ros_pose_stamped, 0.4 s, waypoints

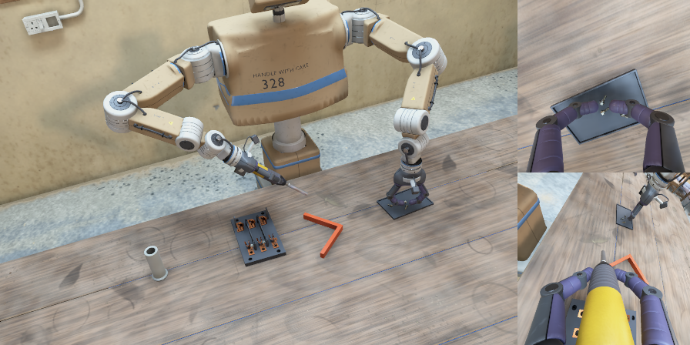R 309 -145 151, 15 72 -67, 93 12 34, 26, tips 0 -22 146, 0 21 146. L 449 228 18, 0 0 -100, -30 -95 1, 14, tips 0 15 130, 0 -15 131. Base. Camera 1372 -416 1025, -78 16 -61, 29 95 -12
right_pose: {position: {x: 0.3094, y: -0.1453, z: 0.1514}, orientation: {x: -0.553, y: -0.729, z: -0.364, w: 0.174}}
right_gripper: {position: 0.0259}
right_thumb: {thumb_x: 0.0000, thumb_y: -0.0217, thumb_z: 0.1456}
right_index: {index_x: 0.0000, index_y: 0.0208, index_z: 0.1460}
left_pose: {position: {x: 0.4492, y: 0.2280, z: 0.0183}, orientation: {x: 0.988, y: -0.153, z: -0.001, w: 0.003}}
left_gripper: {position: 0.0135}
left_thumb: {thumb_x: 0.0000, thumb_y: 0.0155, thumb_z: 0.1302}
left_index: {index_x: 0.0000, index_y: -0.0147, index_z: 0.1307}
base: {forward: 0.0000, left: 0.0000, turn_left: 0.000}

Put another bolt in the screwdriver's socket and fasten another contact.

right_pose: {position: {x: 0.2733, y: -0.0763, z: 0.0927}, orientation: {x: -0.661, y: -0.512, z: -0.480, w: 0.265}}
right_gripper: {position: 0.0109}
right_thumb: {thumb_x: 0.0000, thumb_y: 0.0004, thumb_z: 0.1365}
right_index: {index_x: 0.0000, index_y: -0.0110, index_z: 0.1301}
left_pose: {position: {x: 0.4499, y: 0.2280, z: 0.0107}, orientation: {x: 0.989, y: -0.149, z: 0.002, w: -0.001}}
left_thumb: {thumb_x: 0.0000, thumb_y: 0.0156, thumb_z: 0.1304}
left_index: {index_x: 0.0000, index_y: -0.0149, index_z: 0.1308}
